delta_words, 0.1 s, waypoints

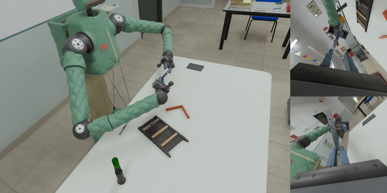R 55 772 1082, 8 5 100, 78 61 -10, 12. L 106 744 1159, -10 -1 -100, 70 71 -7, 36. Camera 1011, -5 65 76, 100 8 0

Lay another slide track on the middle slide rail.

R right 15 up 4 away 18 tipaway 4 cw 1 tipleft 6 close 12 L right 0
